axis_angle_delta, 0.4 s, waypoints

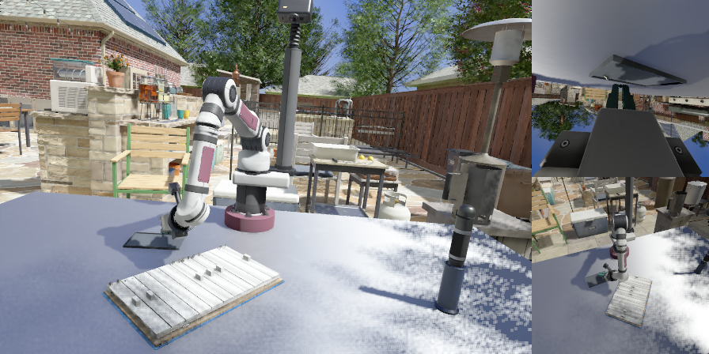R 191 -222 29, -71 -47 -52, 55 -84 1, 6. Camera 1064 57 396, -98 -1 -21, -3 100 7

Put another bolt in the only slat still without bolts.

position: 7.5 -0.1 3.8; rotation: 0.26 -0.90 -0.34 26.1; gripper: 0.0
